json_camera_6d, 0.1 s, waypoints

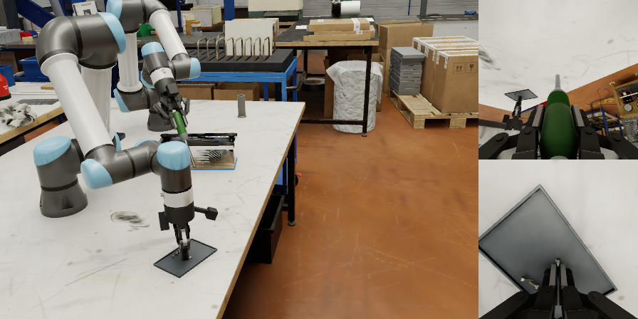R -145 241 1201, 4 92 39, 26 36 -90, 2. L -207 -130 1560, 36 91 -19, 85 -23 48, 30. Camera 703, -4 -92 -38
{"right": {"position": [-0.145, 0.241, 1.201], "rotation": [0.965, -0.140, 0.223, 0.259, 0.362, -0.896], "gripper": 0.002}, "left": {"position": [-0.207, -0.130, 1.560], "rotation": [-0.390, 0.336, 0.857, 0.848, -0.231, 0.477], "gripper": 0.030}}

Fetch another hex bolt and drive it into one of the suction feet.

{"right": {"position": [-0.147, 0.226, 1.201], "rotation": [0.965, -0.138, 0.221, 0.257, 0.362, -0.896], "gripper": 0.000}, "left": {"position": [-0.205, -0.129, 1.559], "rotation": [-0.409, 0.325, 0.853, 0.853, -0.195, 0.484], "gripper": 0.000}}
